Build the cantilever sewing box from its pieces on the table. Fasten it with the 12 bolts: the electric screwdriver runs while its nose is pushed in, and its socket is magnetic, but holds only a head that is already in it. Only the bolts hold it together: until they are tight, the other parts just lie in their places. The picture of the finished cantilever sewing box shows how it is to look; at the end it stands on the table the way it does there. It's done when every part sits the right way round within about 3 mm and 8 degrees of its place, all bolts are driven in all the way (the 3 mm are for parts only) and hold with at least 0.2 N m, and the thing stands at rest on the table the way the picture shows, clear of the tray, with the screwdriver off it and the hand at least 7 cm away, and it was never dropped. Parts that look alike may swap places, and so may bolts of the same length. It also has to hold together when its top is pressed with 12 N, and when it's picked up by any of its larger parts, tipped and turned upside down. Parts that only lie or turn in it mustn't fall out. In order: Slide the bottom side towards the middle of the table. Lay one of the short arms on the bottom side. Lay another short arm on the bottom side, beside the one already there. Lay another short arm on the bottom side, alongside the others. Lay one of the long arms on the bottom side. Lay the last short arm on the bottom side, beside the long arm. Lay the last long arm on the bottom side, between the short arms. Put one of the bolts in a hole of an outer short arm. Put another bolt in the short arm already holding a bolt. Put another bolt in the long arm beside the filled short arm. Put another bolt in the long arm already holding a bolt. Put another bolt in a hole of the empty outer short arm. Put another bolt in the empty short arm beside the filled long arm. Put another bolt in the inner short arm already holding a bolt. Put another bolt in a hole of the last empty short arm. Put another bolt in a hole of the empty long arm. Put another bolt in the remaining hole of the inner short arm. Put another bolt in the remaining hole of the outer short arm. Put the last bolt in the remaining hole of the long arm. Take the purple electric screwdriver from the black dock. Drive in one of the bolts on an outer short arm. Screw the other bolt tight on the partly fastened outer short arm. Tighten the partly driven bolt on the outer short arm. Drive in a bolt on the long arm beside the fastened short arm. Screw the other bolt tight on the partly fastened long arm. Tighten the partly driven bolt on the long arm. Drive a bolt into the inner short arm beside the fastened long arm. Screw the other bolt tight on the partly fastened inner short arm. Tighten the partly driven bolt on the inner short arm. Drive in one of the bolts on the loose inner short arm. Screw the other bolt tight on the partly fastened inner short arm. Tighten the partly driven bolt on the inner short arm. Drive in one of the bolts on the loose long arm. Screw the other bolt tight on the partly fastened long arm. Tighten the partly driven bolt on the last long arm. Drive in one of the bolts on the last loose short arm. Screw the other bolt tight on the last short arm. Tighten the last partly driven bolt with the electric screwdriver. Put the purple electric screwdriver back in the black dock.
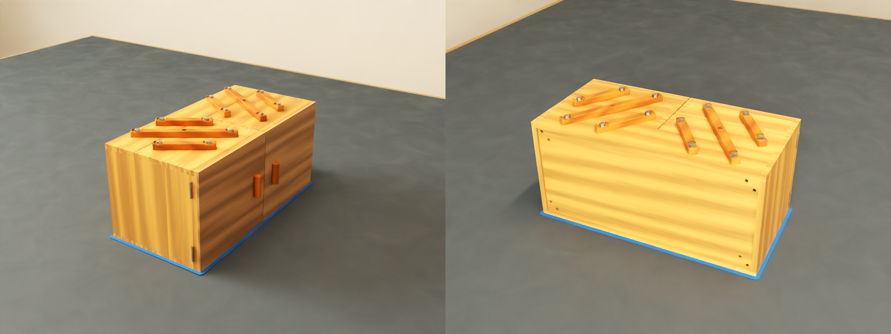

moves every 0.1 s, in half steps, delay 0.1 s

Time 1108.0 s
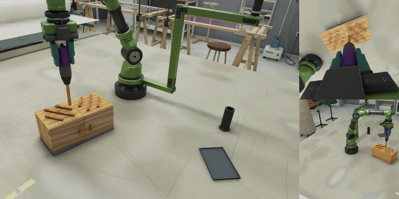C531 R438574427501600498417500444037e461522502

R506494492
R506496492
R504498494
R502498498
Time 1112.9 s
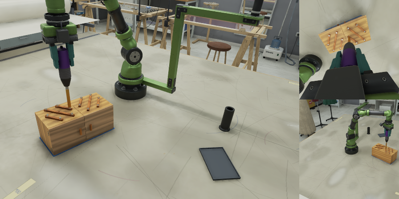C531 R437575427501600499416500446037e460522501

R500500500500494500500
hold
hold
hold
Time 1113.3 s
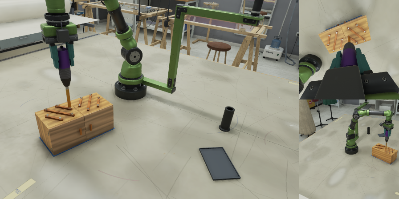C531 R437575427501600498417500444037e461522502

hold
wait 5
R500496500
R500494500
R500492500
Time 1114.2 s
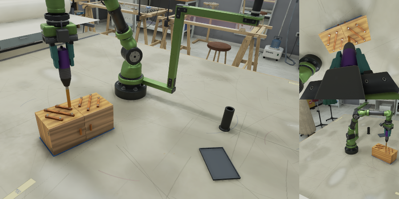C531 R437575427501600498417500444037e460522502

R500492500
R500492500
R500492500
R504490496
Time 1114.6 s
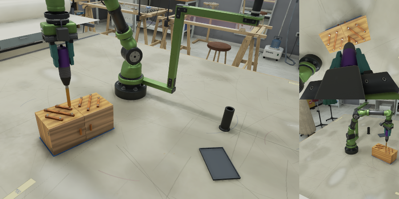C531 R437574427501600498417500444037e461522502

R506490492
R505494490
R506496492
hold
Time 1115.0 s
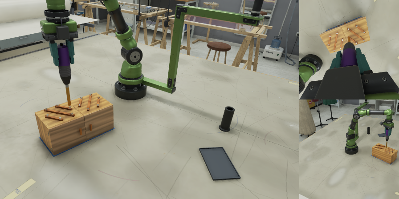C531 R438573426501600498417500444037e460523500

hold
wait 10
R498498502
R495502510
R491504514
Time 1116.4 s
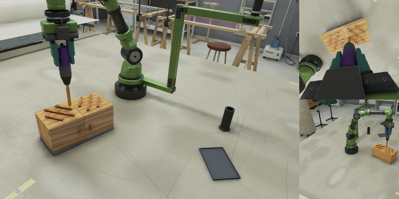C531 R438573425501600498417500444037e460523500

R493504510
R498504504
R500504500
R500502500
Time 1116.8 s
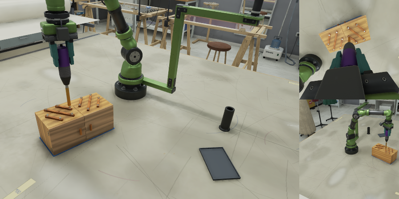C531 R437574427501600498417500444037e461522502

R500500500
R500500500
hold
R502500500
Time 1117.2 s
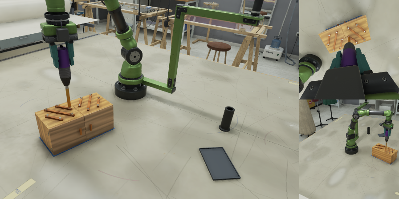C531 R437575427501600498417500444037e461522502

R502500500
R500500500500496500500
R500500500500482500500
R500500502500468500500
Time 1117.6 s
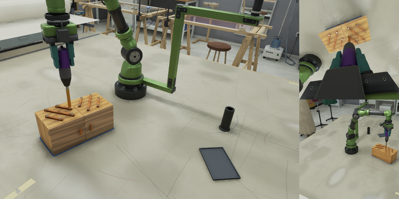C531 R438575427501600498419500442037e461522502

R500498502500462500500e488504505
R500498500500460500500
R500498500500462500500
R500498502500462500500
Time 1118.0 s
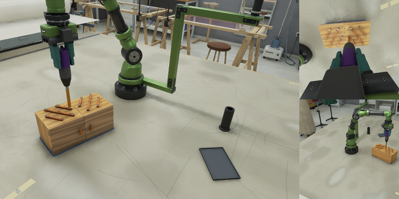C531 R438575427502600498438500422037e459523502

R500498502500462500500
R500498502500464500500
R500498502500470500500
hold
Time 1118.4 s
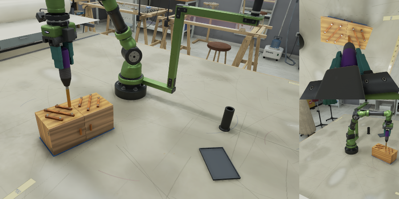C531 R438575428502600499461499408037e458523503

R500500500500510500500
R500500500500530500500
R500500500502538500500
R500500500502540500500
